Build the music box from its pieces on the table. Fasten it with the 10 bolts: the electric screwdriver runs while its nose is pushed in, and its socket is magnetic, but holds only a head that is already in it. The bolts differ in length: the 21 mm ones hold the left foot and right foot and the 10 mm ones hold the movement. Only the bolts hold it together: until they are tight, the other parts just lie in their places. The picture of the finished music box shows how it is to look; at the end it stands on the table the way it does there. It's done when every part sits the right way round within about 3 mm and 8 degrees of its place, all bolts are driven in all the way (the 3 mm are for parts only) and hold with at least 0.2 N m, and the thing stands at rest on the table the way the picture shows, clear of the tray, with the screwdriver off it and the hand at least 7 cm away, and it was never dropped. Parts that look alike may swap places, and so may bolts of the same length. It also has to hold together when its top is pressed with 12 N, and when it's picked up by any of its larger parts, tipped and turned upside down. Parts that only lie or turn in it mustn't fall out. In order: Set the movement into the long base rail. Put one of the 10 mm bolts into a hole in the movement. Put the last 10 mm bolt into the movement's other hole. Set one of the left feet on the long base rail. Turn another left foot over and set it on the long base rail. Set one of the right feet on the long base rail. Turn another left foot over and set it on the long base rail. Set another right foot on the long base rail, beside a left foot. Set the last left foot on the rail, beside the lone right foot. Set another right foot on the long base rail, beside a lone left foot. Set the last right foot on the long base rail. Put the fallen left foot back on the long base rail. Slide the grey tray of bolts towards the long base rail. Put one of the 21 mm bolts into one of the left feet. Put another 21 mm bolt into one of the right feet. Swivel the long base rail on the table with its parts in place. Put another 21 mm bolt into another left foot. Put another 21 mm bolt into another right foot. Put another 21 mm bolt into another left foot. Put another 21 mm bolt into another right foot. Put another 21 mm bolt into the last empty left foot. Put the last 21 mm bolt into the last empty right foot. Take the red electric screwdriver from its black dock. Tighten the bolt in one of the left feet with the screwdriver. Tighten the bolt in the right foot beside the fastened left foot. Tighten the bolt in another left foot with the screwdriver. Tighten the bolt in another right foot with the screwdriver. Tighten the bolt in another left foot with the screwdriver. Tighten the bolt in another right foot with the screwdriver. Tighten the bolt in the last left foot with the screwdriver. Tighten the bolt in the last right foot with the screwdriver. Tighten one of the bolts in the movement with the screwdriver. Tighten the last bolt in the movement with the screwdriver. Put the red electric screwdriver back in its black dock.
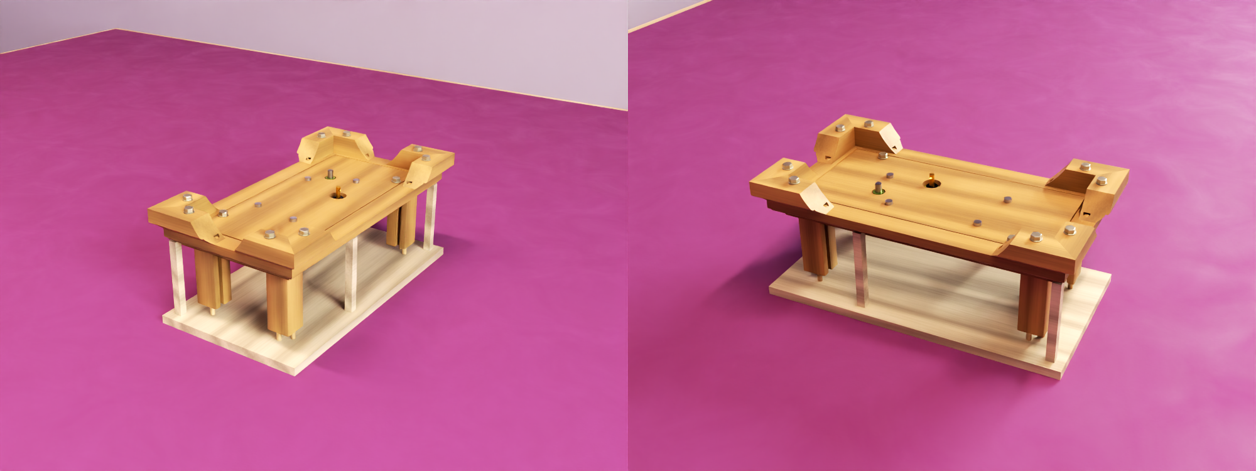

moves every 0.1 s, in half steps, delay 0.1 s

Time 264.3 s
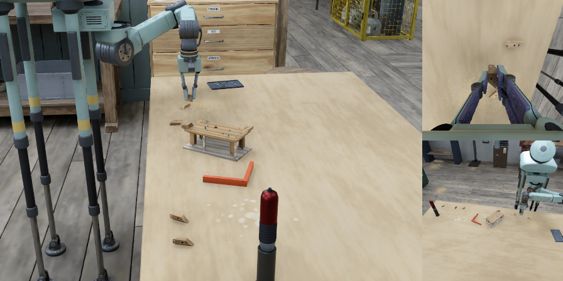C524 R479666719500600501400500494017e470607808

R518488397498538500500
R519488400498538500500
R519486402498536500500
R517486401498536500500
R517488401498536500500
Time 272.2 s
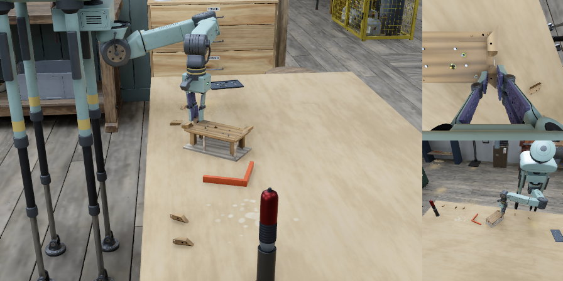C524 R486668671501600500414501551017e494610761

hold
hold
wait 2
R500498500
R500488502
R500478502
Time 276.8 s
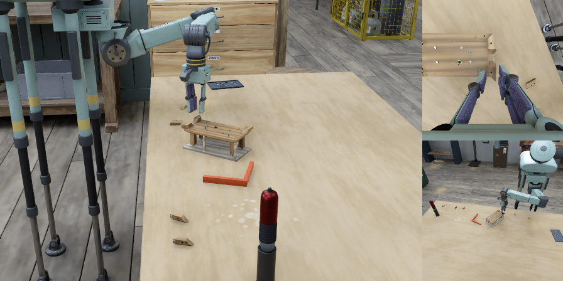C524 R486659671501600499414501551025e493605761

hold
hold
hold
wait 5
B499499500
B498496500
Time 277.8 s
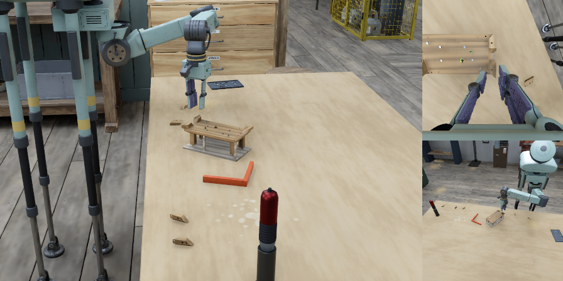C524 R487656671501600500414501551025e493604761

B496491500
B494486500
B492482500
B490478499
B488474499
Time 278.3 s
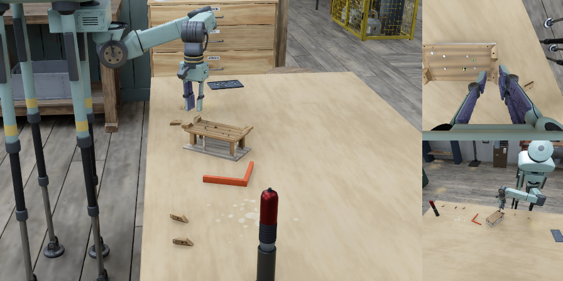C524 R484656663501600499414501552025e490604753

B486470499
B485466500
B484463500
B482461500
B481459499
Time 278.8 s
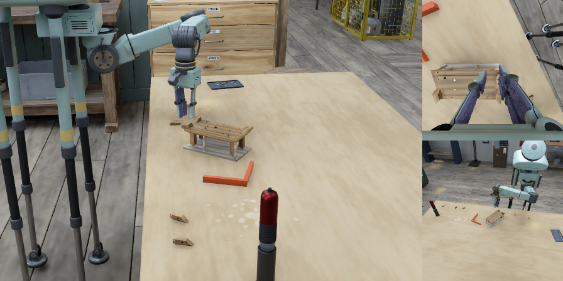C524 R477657645500600500414501552025e483604735

B480457499
B480456499
R500500500 B480455499
B480454499
B479453499
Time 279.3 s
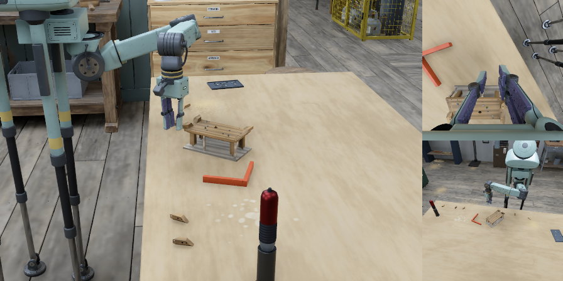C524 R468656621501600500415501552025e474604711

B479454500
B479455500
B480457499
B481459499
B483461499
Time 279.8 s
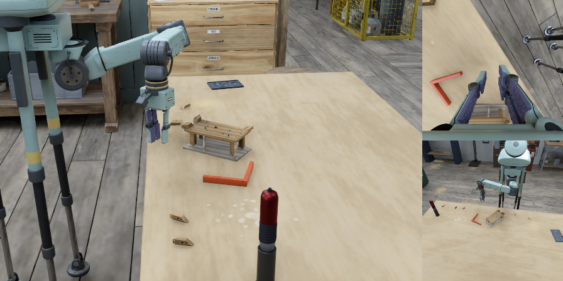C524 R458656596501600500415501552025e465604686

B484464500
B485467499
B486471499
B488475499
B490478500
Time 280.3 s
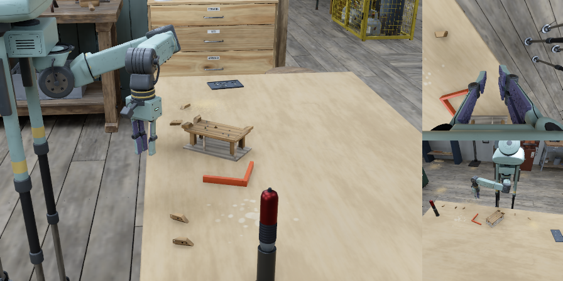C524 R452656579501600500415501552025e459604669

B492482500
B494486500
B496491500
B498496500
hold
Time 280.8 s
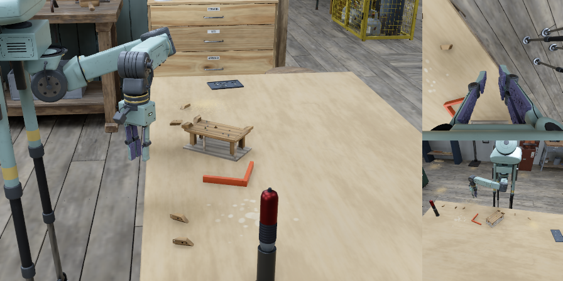C524 R449656572501600500415501552025e456604662

hold
hold
hold
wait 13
R501500504500500500505
R503500513500502500500
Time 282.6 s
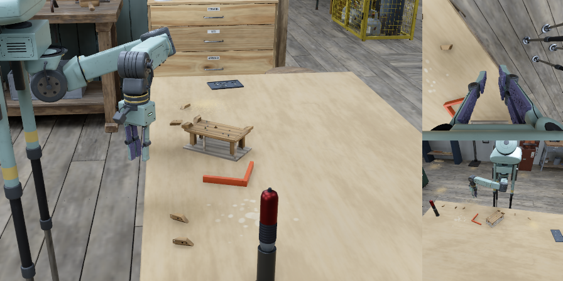C524 R449656573501600500415501552027e456604663

R507498531500506500500
R511498556500512500500
R515498578500516500500
R518498593500518500500
R521498598502520500500
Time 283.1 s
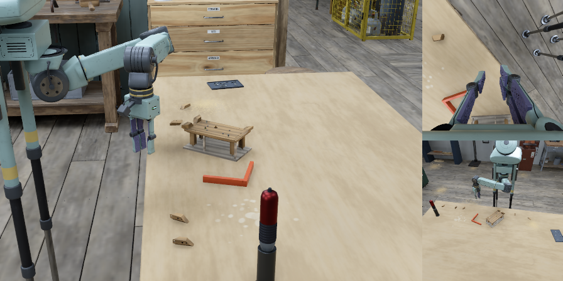C524 R453656589501600499421501561030e453607679

R521500598502520500500
R521500598502520500500e459516589
R522500600502520500500e445494589
R522500600502520500500
R518504599502520500500
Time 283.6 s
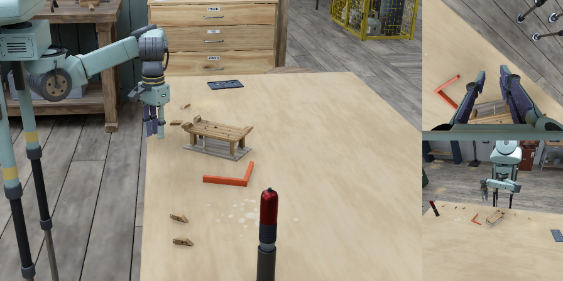C524 R458656614501600500434501575030e441609702

R517506597500520502500e433500576
R517504597500520500500e427488570
R515500595502518500500
R517504595502518500500e437510554
R518506593502520500500e430492548
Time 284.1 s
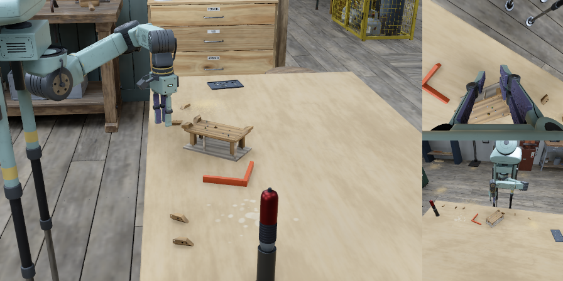C524 R463657639500600499448501585030e424611720

R518508599502520500500
R516508599502520500500
R518512599500520500500e441526539
R517516595500518498500e437498529
R517520595502518499500e438490524
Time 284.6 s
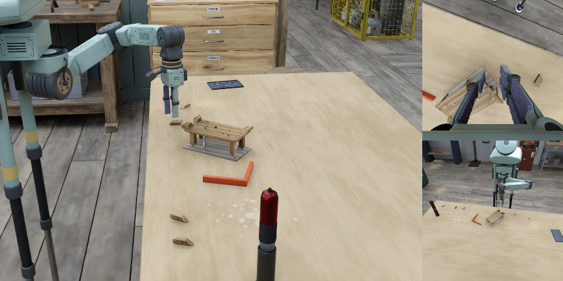C524 R468660665500600499464501593030e406613731

R518524593502520500500
R518526593502520500500
R516530593500518500500
R516534593500518498500
R519536589502518499500
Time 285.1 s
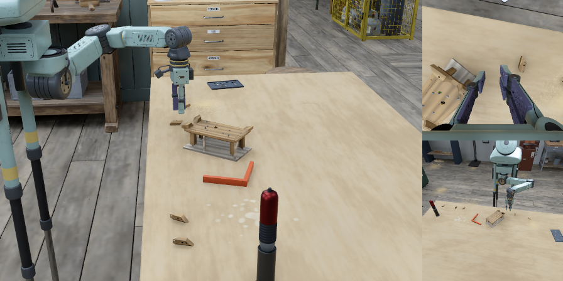C524 R472667690500600499481501598030e395619736

R520532583502518499500
R516526574502516500500
R512518552502510500500
R509510531502506500500
R505506514
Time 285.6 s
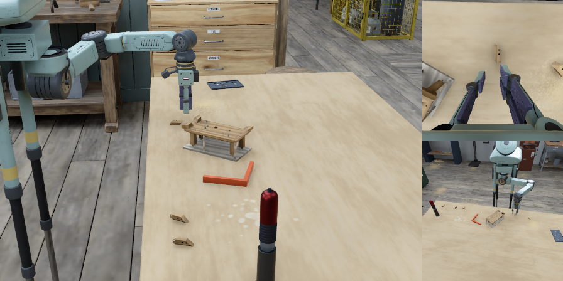C524 R476673706500600500492500600030e392623737

hold
R500500498500500498500
hold
hold
hold
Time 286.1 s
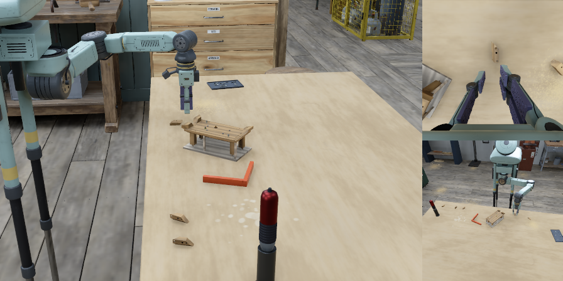C524 R476673707500600500492500600030e392623737

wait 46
R494504500
R484510500
R478518498500498500500
R474522496
R473524493500498500500
R471524491500498500500
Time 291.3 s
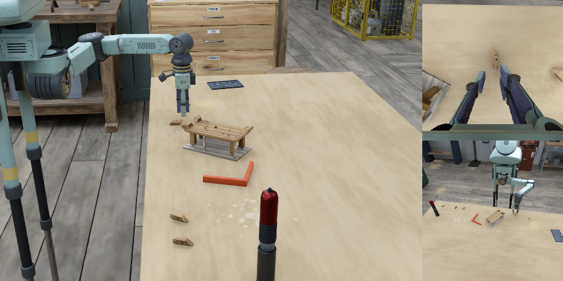C524 R471677706501600500492500600030e387626739

R475524492
R483522496500498502500
R490518498
R496512499
R498508500
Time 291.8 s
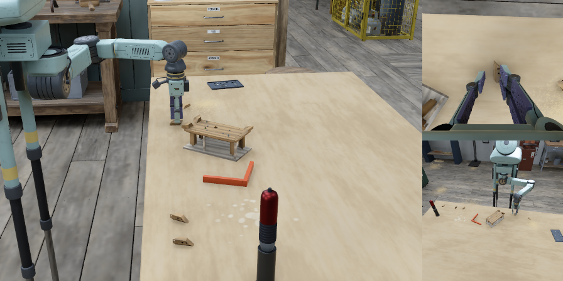C524 R467683705500600500490500599030e383628739

hold
R500502500
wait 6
R500504502
R499504506
R498504508
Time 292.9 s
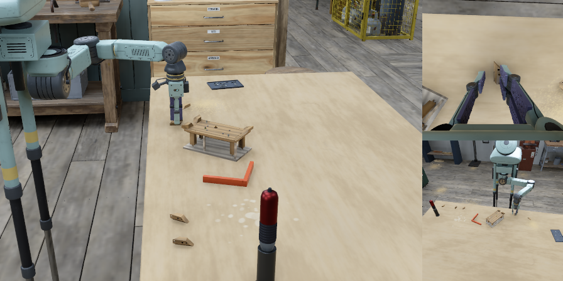C524 R467683705500600500490500600029e383628739

R498506510
R498506510
R498508510
R498508508
R498508508
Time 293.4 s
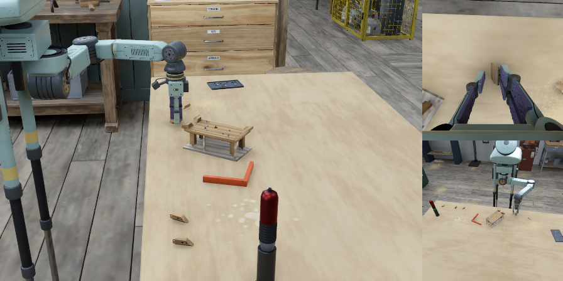C524 R466684708500600501490499599030e382628740

R499506506
R500504506
R500504506
R500504506
R499504506
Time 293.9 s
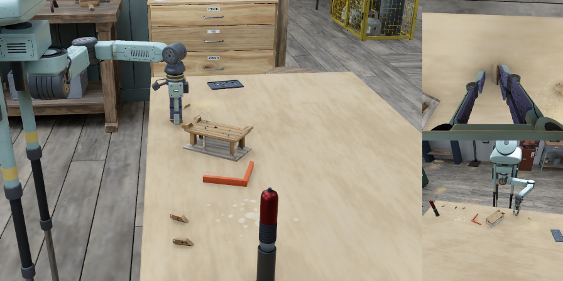C524 R466685709500600500490500599030e381629740

R498500508
R500492508
R500484506
R503480503
R506480500
